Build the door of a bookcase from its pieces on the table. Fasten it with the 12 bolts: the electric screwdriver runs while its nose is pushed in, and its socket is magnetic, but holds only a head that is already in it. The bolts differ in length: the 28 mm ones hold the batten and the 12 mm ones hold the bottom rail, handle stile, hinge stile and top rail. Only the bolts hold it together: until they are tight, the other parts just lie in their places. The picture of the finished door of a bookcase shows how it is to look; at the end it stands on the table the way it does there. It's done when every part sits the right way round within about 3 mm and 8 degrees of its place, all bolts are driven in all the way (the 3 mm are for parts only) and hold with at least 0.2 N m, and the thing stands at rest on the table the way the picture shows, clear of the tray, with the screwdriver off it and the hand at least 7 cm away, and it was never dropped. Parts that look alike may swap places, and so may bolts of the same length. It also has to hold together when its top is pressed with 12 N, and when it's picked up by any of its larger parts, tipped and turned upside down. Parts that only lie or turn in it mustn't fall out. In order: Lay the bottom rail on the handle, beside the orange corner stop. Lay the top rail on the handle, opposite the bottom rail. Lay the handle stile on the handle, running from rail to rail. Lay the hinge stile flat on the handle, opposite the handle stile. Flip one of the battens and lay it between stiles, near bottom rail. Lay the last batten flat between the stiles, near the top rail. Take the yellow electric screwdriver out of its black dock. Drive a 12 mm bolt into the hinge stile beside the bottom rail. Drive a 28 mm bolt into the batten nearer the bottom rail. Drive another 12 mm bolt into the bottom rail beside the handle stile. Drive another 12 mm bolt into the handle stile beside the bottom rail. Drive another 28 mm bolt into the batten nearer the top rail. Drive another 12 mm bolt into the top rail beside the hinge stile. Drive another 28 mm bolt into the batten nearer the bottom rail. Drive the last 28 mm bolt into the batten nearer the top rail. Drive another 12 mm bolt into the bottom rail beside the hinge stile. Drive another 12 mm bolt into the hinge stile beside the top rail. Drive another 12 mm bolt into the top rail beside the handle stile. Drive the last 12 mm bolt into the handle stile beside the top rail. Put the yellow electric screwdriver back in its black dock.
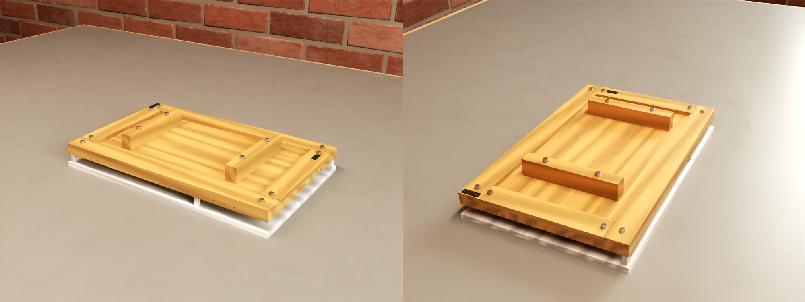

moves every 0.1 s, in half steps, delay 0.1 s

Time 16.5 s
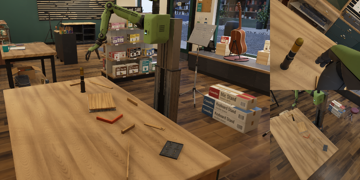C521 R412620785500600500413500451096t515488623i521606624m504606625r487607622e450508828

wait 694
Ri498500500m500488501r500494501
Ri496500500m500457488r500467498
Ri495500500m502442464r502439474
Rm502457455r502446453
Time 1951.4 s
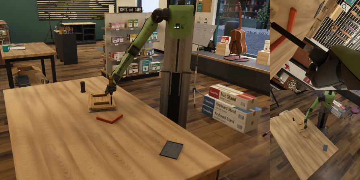C521 R451645642429504430570504429000t535565602i520539566m506538566r490536559e504590731

hold
R500504500500500500500
hold
hold
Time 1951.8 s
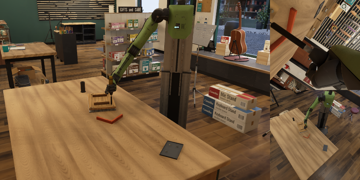C521 R451646642429504430570504429000t535565602i520539566m505538566r490536559e504590730

hold
hold
hold
hold
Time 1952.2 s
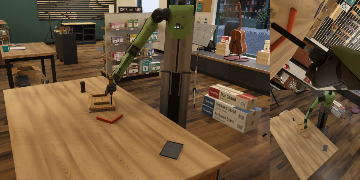C521 R451646642429504430570504429000t535565602i520539566m505538566r490536559e504590730

R500502500
R500500500
R500498500
hold
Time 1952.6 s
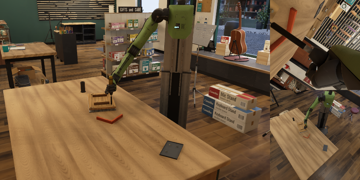C521 R451646642429504430570504429000t535565602i520539566m505538566r490536559e504590731

hold
hold
R500498500
Ri500508492
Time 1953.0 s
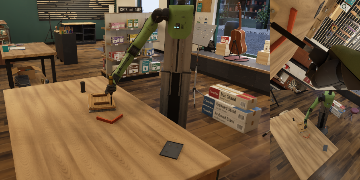C521 R451646642429504430570504429000t535565602i520539566m506538566r490536559e504590731

hold
hold
R500500500i501508492
hold
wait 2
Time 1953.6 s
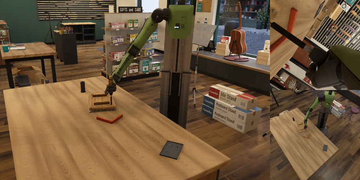C521 R451646642429503430570504429000t535565602i520539566m506538566r490536559e504590730

R500500500
hold
hold
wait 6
R500500500500500500500r500508494
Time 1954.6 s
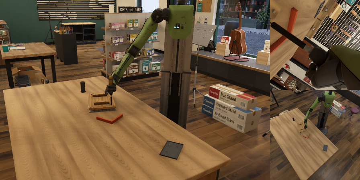C521 R451646642429503430570504429000t535565602i520539566m506538566r490536559e504590730

R502502499
R502504499502502499500
R500506500
R498504501500502500500
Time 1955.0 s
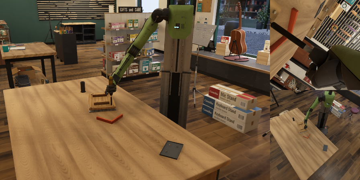C521 R451647642428503430570504429000t535565602i520539566m506538566r491536560e505591730

R498504501500502500500
R498504501
R497506499500502500500r499508494
R497506499500502500500i501508491
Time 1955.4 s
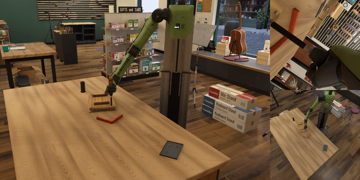C521 R450647642428504431569504428000t535565602i520539566m506538566r491536560e505591729

hold
R500506500
hold
hold
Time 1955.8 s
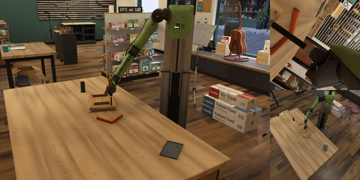C521 R450648642427505432569504427000t535565602i520539566m505538566r490536560e505591728

hold
hold
Rm499508494
R498506501
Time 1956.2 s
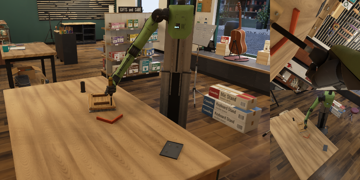C521 R450648642427505432569504427000t535565602i520539566m505538566r490536560e505591728

hold
Rm500508494
R500506500
hold
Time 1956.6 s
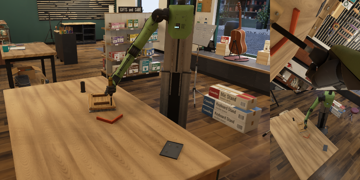C521 R450648642427505432568504427000t535565602i520539566m505538566r490536560e505591728

hold
Ri501508492
R500506500499502503500
hold
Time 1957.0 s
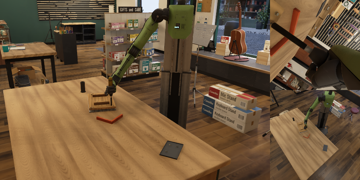C521 R450648642427505432568504427000t535565602i520539566m505538565r490536560e505591728

hold
R499506503m501508495
hold
hold
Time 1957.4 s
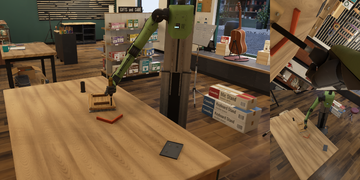C521 R450648642427505432568504427000t535565602i520539566m505538566r490536560e505591728

R500506500
hold
hold
hold
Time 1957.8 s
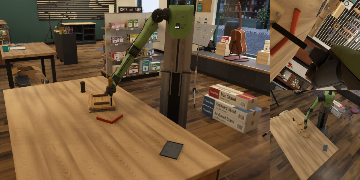C521 R450649642427505432568504427000t535565602i520539566m506538566r490536560e505591727

hold
R501506502m499508495
hold
hold
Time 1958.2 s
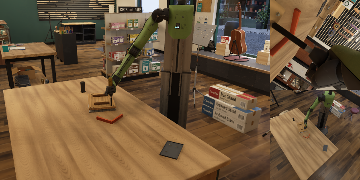C521 R450649642427505432568504427000t535565602i520539566m506538566r490536560e505591728

R498506501
hold
R500508500
Rm500508494
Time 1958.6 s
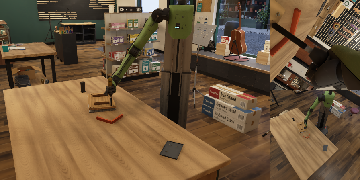C521 R450649642427505432568504427000t535565602i520539566m505538566r490536560e505591727

Rr499507493
hold
hold
hold
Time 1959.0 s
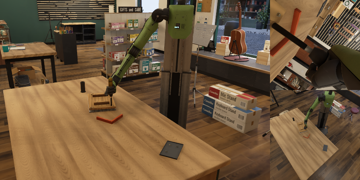C521 R450649642426505432568504426000t535565602i520539566m505538566r490536559e505591727

hold
R498508501
R498508501498502501500
hold
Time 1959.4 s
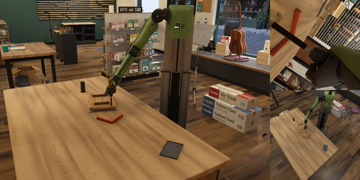C521 R450649642426505433568504426000t535565602i520539566m505538566r490536559e506591727

Rm501508495
hold
R501508502
Rr500508494
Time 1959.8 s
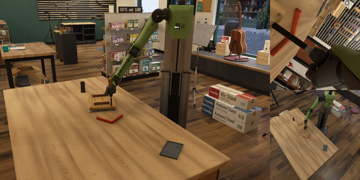C521 R450649642426505433567504426000t535565602i520539566m506538566r490536559e506592727

Rm500508494
Ri500508492
hold
hold
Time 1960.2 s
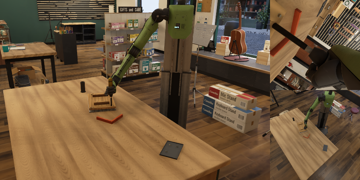C521 R450649642426505433568504426000t535565602i520539566m506538566r491536559e506592727

hold
hold
Rm499508495
hold
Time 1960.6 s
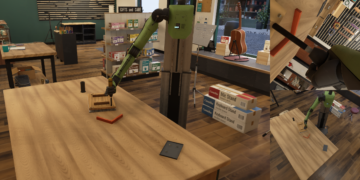C521 R450649642426505433567504426000t535565602i520539566m506538566r491536559e506592727

hold
Rr499508494
Ri501508491
Rm500508494
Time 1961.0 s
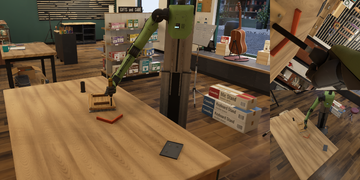C521 R450649642426505433567504426000t535565602i520539566m505538566r490536560e506592726

hold
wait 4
Ri502508492m501508495
hold
R501504502
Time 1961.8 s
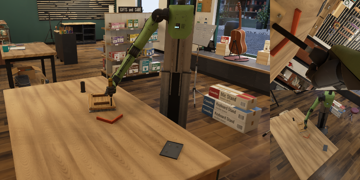C521 R450649642426505433567503426000t535565602i520539566m506538566r490536560e506592726

R503500501499500503500
R503498501499498503500
R503498501
R509498496503498507500i500508492
